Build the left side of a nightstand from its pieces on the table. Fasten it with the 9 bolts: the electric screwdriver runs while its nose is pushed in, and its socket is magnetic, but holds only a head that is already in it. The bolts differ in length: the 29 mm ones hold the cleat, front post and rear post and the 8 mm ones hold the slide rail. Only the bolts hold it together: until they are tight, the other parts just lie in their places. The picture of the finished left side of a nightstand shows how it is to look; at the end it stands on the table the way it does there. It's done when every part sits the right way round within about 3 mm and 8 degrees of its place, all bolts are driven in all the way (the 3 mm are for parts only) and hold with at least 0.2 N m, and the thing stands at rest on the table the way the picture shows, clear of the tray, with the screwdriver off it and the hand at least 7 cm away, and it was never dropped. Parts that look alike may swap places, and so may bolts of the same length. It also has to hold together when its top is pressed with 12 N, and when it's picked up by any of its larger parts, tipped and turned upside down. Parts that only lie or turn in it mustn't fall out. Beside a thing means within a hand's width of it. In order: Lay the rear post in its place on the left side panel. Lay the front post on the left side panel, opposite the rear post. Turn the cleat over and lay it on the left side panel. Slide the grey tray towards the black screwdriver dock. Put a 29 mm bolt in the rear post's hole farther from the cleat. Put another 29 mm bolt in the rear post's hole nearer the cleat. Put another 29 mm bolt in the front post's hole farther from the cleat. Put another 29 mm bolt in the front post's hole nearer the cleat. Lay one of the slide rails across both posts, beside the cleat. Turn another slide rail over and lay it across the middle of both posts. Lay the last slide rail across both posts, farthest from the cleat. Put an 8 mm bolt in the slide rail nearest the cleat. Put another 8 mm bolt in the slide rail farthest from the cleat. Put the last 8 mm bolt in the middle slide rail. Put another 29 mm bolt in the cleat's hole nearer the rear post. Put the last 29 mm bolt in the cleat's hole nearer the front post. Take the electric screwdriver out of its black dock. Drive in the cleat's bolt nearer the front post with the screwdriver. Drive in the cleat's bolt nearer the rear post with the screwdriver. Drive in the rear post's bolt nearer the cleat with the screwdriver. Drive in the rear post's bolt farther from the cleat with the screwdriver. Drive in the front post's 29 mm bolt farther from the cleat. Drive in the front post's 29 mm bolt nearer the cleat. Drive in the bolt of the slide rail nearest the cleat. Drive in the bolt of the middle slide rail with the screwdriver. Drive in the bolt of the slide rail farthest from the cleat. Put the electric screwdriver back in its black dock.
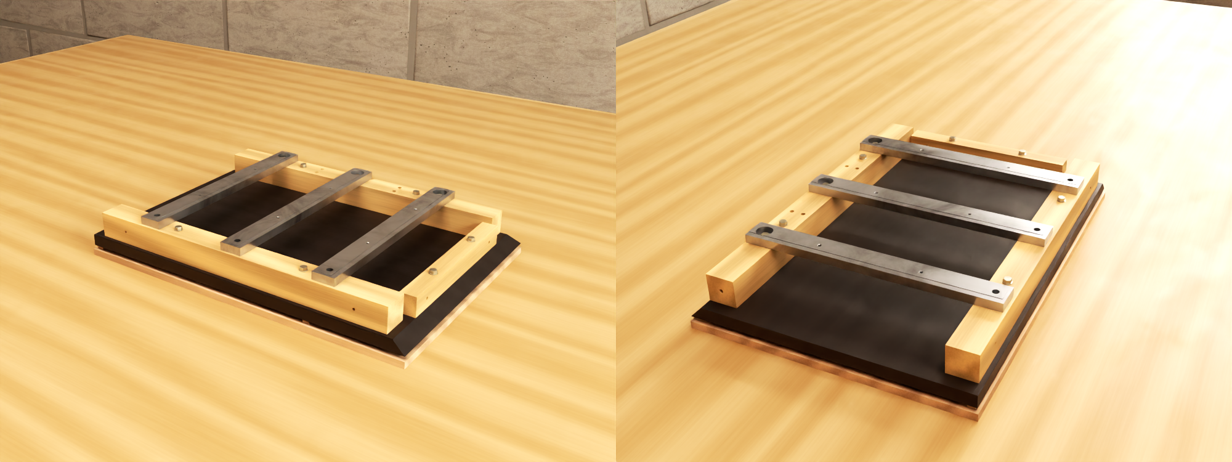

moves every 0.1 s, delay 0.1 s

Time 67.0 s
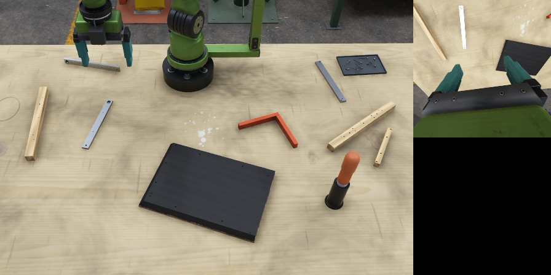C550 R440671453500600500600500501094e481614520

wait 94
R498502500500501500497
R495507501
R490515503500503500488
R484524504500506500500
R478533504500508500488
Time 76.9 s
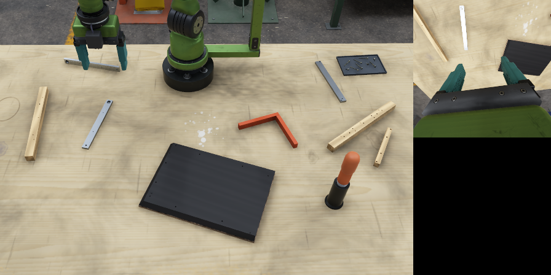C550 R436677454500600500600500496082e480614519

R473539505500509500500
R471542506500510500489
R470542509500510500500
R470542509500510501489
R469541508500510501500
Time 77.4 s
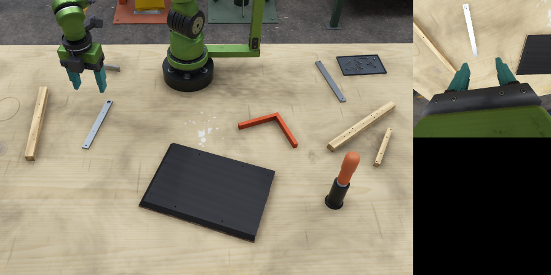C550 R421699458500600500598500479048e472616510

R468541507500510500494
R468541508500510500500
R469542508500510501500
R470543507500510501500
R473540507500509501500
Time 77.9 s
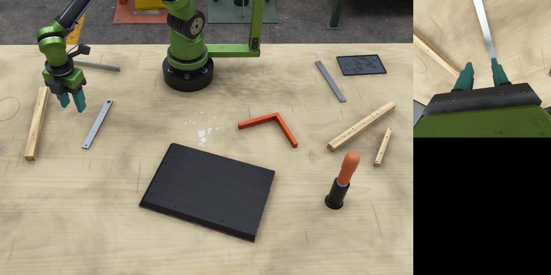C550 R404722462501600501592500461042e458623499

R476534506499508500500
R480526504499507500503
R486518503500505501500
R492509502
R497503501500501500496
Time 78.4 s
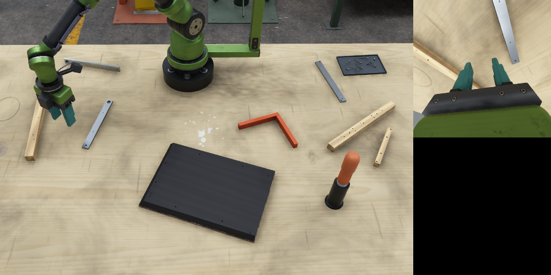C550 R395734464500600501587500451045e450629494

hold
R500500499
hold
hold
hold
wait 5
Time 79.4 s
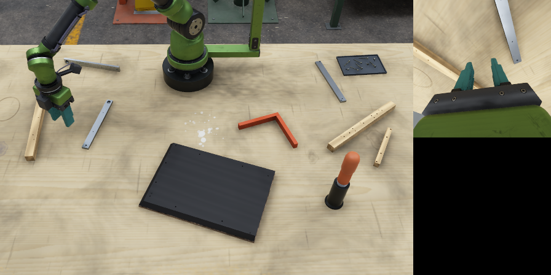C550 R395735464500600500587500451041e449630494

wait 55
R500500500500499500500
R495501502500496500500
R488502504500491500503
R476503507500482500500
R465503510500475500500
R460503511500471500500e477517500
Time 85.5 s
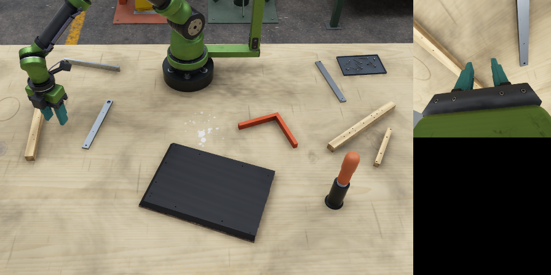C550 R385736467500600501596500473041e442633495

R461502510500471500503e482519494
R470502507500477500495e487516492
R479501505499485501500e491511494
R489501503499492501500
R496500501500497500505
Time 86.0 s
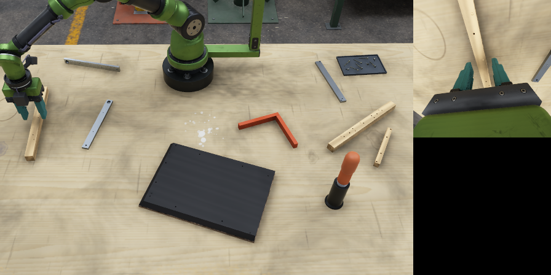C550 R371736470500600500600500508044e436640492

hold
hold
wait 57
R501498500
R501494500
R505490499500503501500
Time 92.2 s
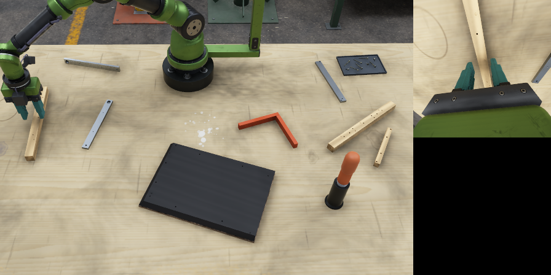C550 R371736470500600500600500509039e436640493

R511488497500507500504
R521491495500515500500
R530496494500524500500
R537502492500529500500
R541507492500530500505
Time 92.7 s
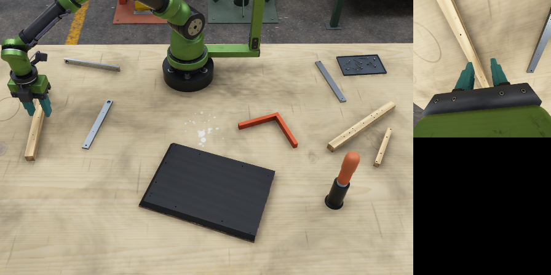C550 R382732468500600500598500482042e446633491

R535508493500525500500
R523506495500518500497
R512503498500510499500
hold
R501500500500501500507
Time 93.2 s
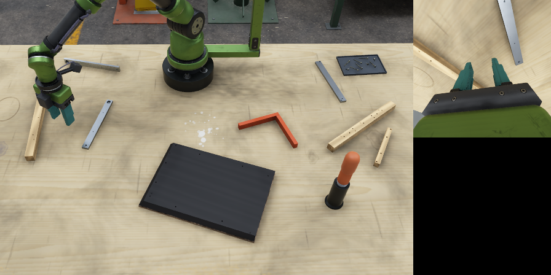C550 R395735465500600500587500451044e453630489

hold
hold
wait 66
R498500500500498500500
R493501502500494500500
R485501503500488500503
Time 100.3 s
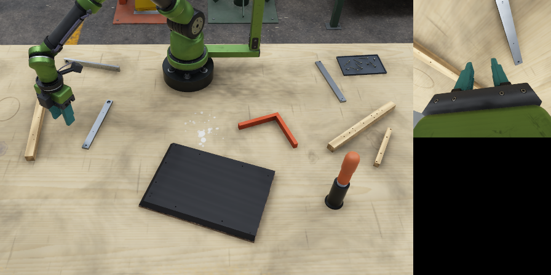C550 R395735465500600500587500451041e453630489

R474502505500480500500
R465503506500473500500
R461503509500470500495
R463503510500472500500
R472502507500479500500
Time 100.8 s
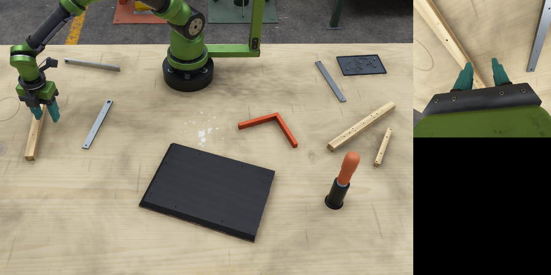C550 R378736469500600500600500493042e439638492

R483502503500487500500
R492501501
R498501500
R500500500500500501500
hold
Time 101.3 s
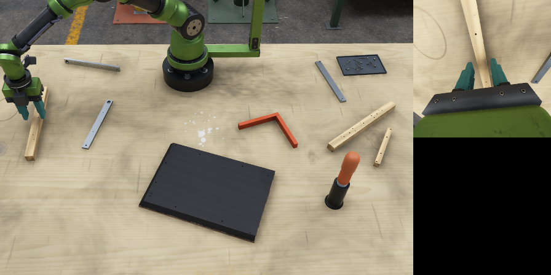C550 R372737470500600500600500509039e435640493

hold
hold
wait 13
R501503500
R501506500
R500511500
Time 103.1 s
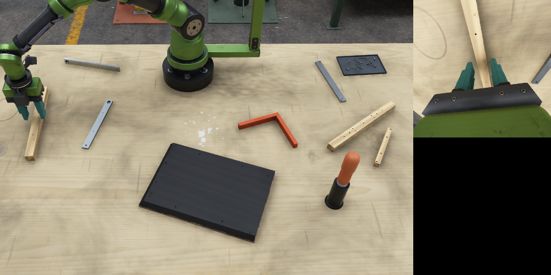C550 R372737470499600500600500509039e436640493

R499515500
R499514500
R499510500
R500506500
hold
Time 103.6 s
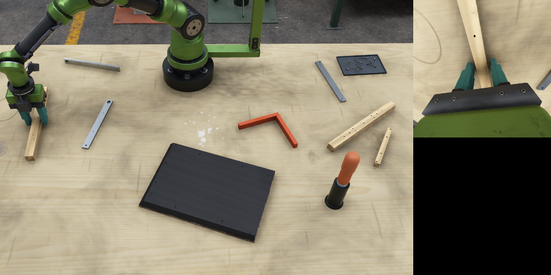C550 R372744470500600500600500509039e433643492

hold
R500499500500500500461
hold
hold
hold
hold
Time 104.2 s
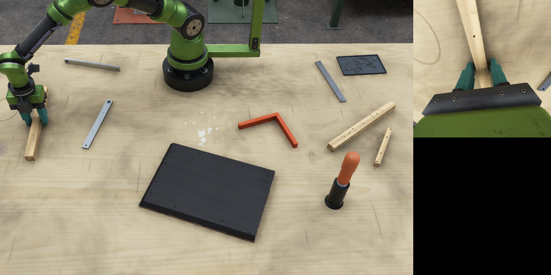C550 R372744470500600500600500509024e433643492

hold
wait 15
R500498500
R499495500
R504492499500499500500
R511488496500498500500
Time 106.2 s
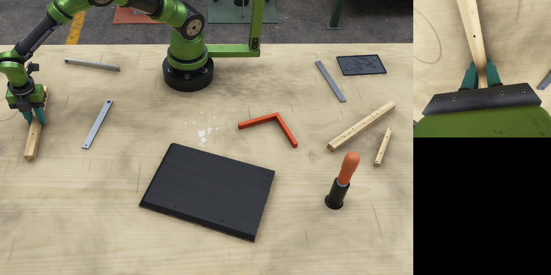C550 R372742470500600500600500510023e434642492

R522488491500496500500
R532489487500494500500
R541493483500492499500
R545496479500491499500
R547498478500490500500
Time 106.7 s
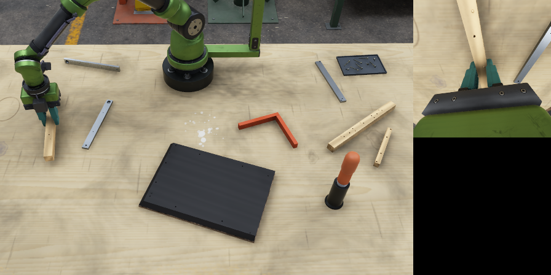C550 R387737464500600500598500520023e443635492

R549498479500490500500
R548498480500490500500
R547498479500490499500
R547497477500489499500e524492495
R546495475500489500500
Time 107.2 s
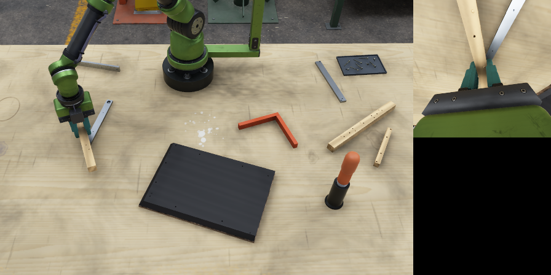C550 R415736451500600500592500540023e458627491

R546494474500488500500
R546494473500488500500
R546496473500488499500
R546497473500487499500
R547496475500487500500
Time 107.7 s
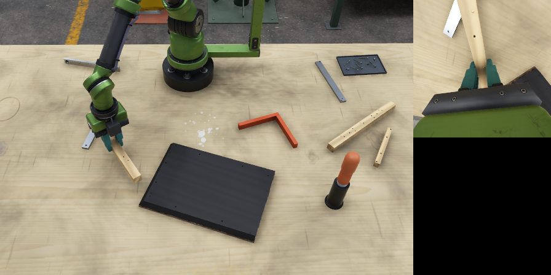C550 R440734437500600500581500559023e469625488

R550496478500488500500
R551496482500488500500
R551496486500487500500
R551495489500487500500
R551495492500488499500
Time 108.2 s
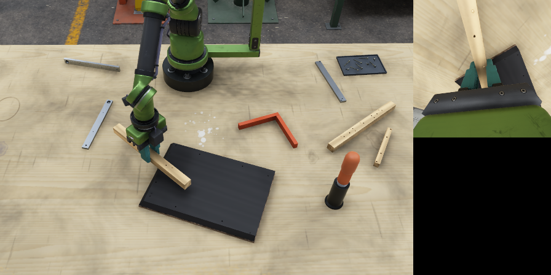C550 R467732428499600500565500576023e478624487

R552495496500487499500
R552495499500487500500
R552495503500487500500
R552495506500488499500
R547496507500489499500
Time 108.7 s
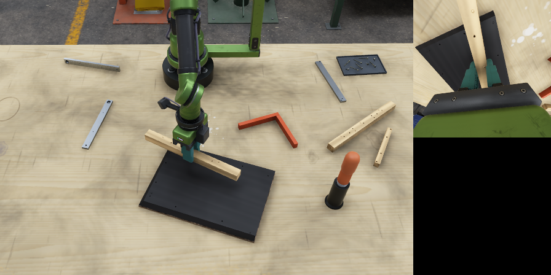C550 R495729429500600500545500589023e486623489

R541497507500490500500
R531497505500492500500
R521498503500495500500
R511499501500497500500
hold
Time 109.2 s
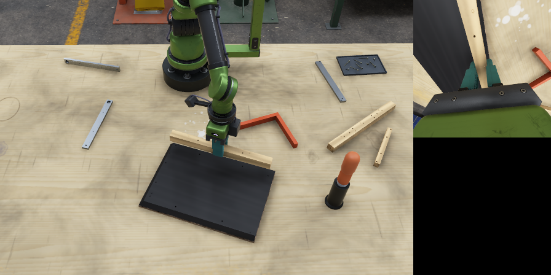C550 R510728431499600500533500594023e491623489

hold
hold
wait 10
R500502501
R500507502
R500513502
